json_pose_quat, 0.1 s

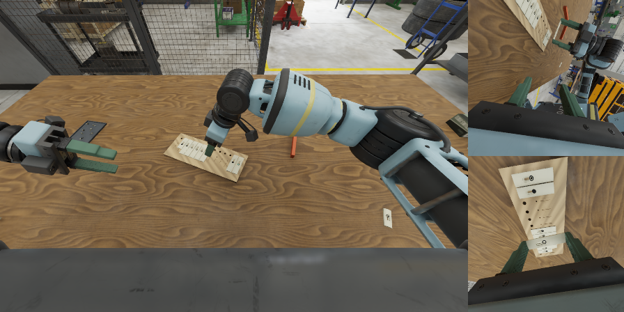R 524 65 861, 10 34 -93, -95 31 1, 72. L 394 279 954, 4 -87 -49, 2 -49 87, 55. Base. Head 0 55. Camera 203 0 1248, 57 0 -82, 0 -100 0
{"right": {"position": [0.524, 0.065, 0.861], "rotation": [0.143, -0.579, 0.795, 0.110], "gripper": 0.072}, "left": {"position": [0.394, 0.279, 0.954], "rotation": [0.507, 0.862, 0.019, 0.013], "gripper": 0.055}, "base": [0.000, 0.000, 0.000], "head": [-0.001, 0.959]}

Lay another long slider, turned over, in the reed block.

{"right": {"position": [0.533, 0.078, 0.831], "rotation": [0.049, -0.562, 0.825, 0.037], "gripper": 0.068}, "left": {"position": [0.385, 0.328, 0.947], "rotation": [0.457, 0.889, 0.024, 0.013], "gripper": 0.059}}
